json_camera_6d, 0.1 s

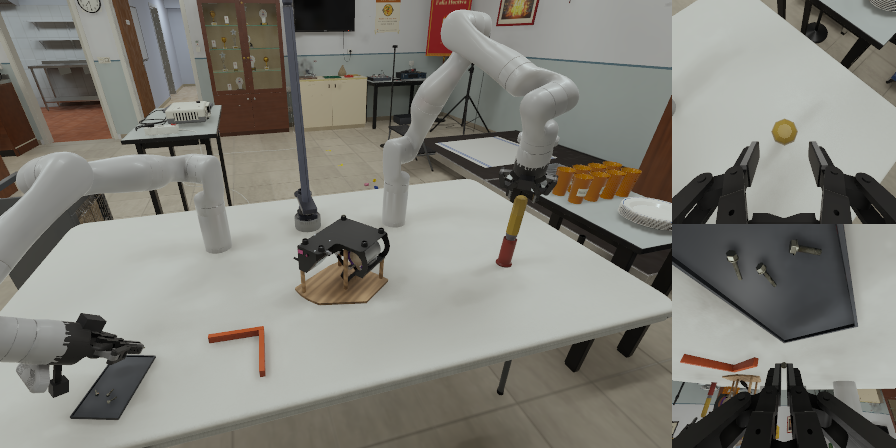R -443 264 732, 44 36 82, -82 -22 53, 6. L 520 -84 952, 26 55 80, 86 24 -45, 55. Camera 1410, -1 -87 -49
{"right": {"position": [-0.443, 0.264, 0.732], "rotation": [-0.372, 0.908, -0.193, -0.816, -0.221, 0.535], "gripper": 0.006}, "left": {"position": [0.520, -0.084, 0.952], "rotation": [0.432, -0.803, 0.410, 0.863, 0.237, -0.445], "gripper": 0.055}}

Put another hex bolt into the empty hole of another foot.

{"right": {"position": [-0.413, 0.243, 0.726], "rotation": [-0.258, 0.922, -0.289, -0.850, -0.074, 0.521], "gripper": 0.000}, "left": {"position": [0.520, -0.084, 0.952], "rotation": [0.432, -0.803, 0.409, 0.863, 0.237, -0.446], "gripper": 0.055}}
